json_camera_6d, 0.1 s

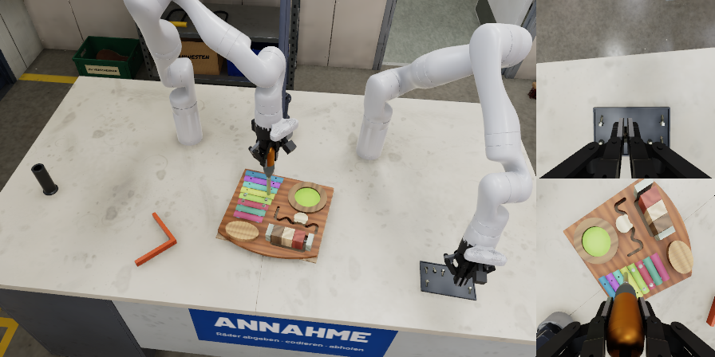R 3 -63 1249, 1 66 75, -73 52 -45, 34. L 512 264 1133, -4 79 61, -98 -15 13, 4. Camera 1103, 0 -66 -75
{"right": {"position": [0.003, -0.063, 1.249], "rotation": [0.686, 0.543, -0.484, -0.728, 0.521, -0.446], "gripper": 0.034}, "left": {"position": [0.512, 0.264, 1.133], "rotation": [-0.193, 0.597, -0.779, -0.980, -0.147, 0.131], "gripper": 0.004}}

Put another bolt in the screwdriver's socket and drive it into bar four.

{"right": {"position": [0.002, -0.060, 1.252], "rotation": [0.685, 0.543, -0.486, -0.728, 0.521, -0.446], "gripper": 0.000}, "left": {"position": [0.512, 0.264, 1.133], "rotation": [-0.194, 0.598, -0.778, -0.980, -0.147, 0.131], "gripper": 0.000}}
